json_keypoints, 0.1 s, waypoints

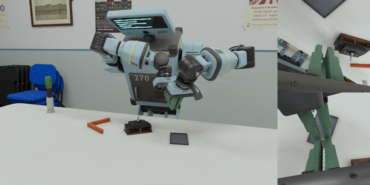R 448 194 148, 39 33 -86, 65 -76 0, 6. L 468 210 141, -39 -33 -86, 65 -76 0, 9. Base. Camera 1408 363 397, -93 -31 -20, -32 95 0
{"right": {"points": [401.4, 153.7, 250.7, 439.7, 203.5, 147.6, 456.9, 183.6, 147.8]}, "left": {"points": [514.0, 250.1, 244.3, 476.9, 199.3, 141.1, 458.4, 221.1, 141.0]}, "base": [0.0, 0.0, 0.000]}

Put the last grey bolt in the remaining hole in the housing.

{"right": {"points": [400.9, 153.8, 252.4, 439.6, 202.7, 149.0, 456.4, 183.2, 149.3]}, "left": {"points": [516.8, 251.6, 248.9, 480.4, 200.4, 145.4, 459.6, 224.7, 145.6]}, "base": [-0.4, 0.3, 0.000]}
